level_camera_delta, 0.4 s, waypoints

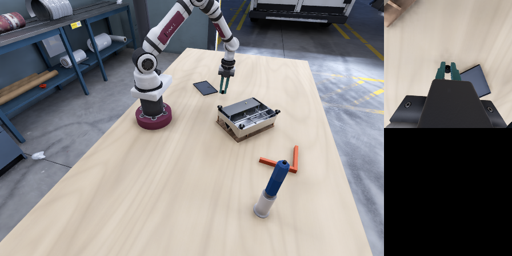R 169 545 922, -6 100 -2, -98 -5 18, 13. Camera 591, 0 66 75, 100 0 0

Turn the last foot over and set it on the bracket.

R499504497532495494496
